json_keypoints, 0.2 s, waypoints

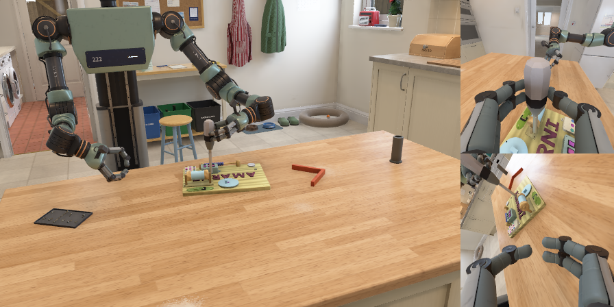R 502 -30 106, -1 82 -57, 65 -42 -63, 14, tips 0 -16 130, 12 15 131, -12 15 131. L 518 265 197, 18 -95 -25, -98 -19 0, 27, tips 0 22 144, 12 -23 146, -12 -23 146. Base. Camera 1845 -94 617, -89 29 -34, 32 95 -4
{"right": {"points": [503.1, -128.3, 174.1, 490.6, -22.5, 116.3, 512.5, -36.8, 95.2], "thumb": [0.0, -15.9, 129.7], "index": [11.5, 14.9, 130.9], "middle": [-11.5, 14.7, 130.7]}, "left": {"points": [496.0, 378.8, 226.9, 494.7, 260.3, 196.6, 541.2, 269.1, 196.8], "thumb": [0.0, 21.6, 144.4], "index": [11.5, -22.9, 146.4], "middle": [-11.5, -22.8, 146.3]}, "base": [0.0, 0.0, 0.000]}

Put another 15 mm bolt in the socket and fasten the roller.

{"right": {"points": [503.0, -128.4, 174.1, 490.6, -22.6, 116.4, 512.4, -36.9, 95.3], "thumb": [0.0, -15.1, 130.1], "index": [11.5, 14.3, 130.3], "middle": [-11.5, 15.4, 130.7]}, "left": {"points": [496.1, 378.7, 221.6, 502.0, 261.6, 191.3, 533.9, 267.7, 191.5], "thumb": [0.0, -9.4, 129.4], "index": [11.5, 3.2, 136.3], "middle": [-11.5, 2.8, 136.1]}}
